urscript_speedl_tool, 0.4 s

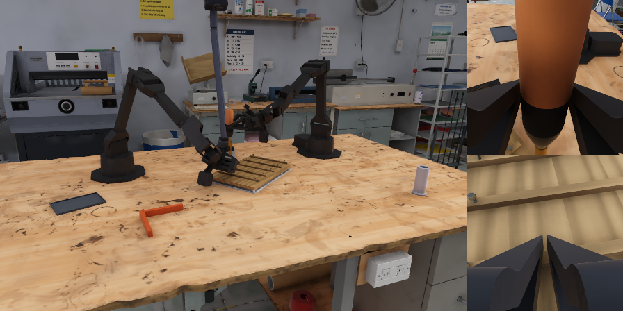R -1 427 1203, 49 65 59, 77 0 -64, 3. L -14 273 1289, -93 31 -22, -23 0 97, 30. Camera 1230, 0 29 96, 100 -1 0

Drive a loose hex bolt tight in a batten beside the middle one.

speedl(in_tool([0.000, 0.000, 0.000, 0.00, 0.00, 0.00]), a=5) # right
rq_move(245) # right
speedl(in_tool([-0.012, 0.000, 0.001, 0.01, 0.00, 0.02]), a=5) # left
rq_move(179) # left
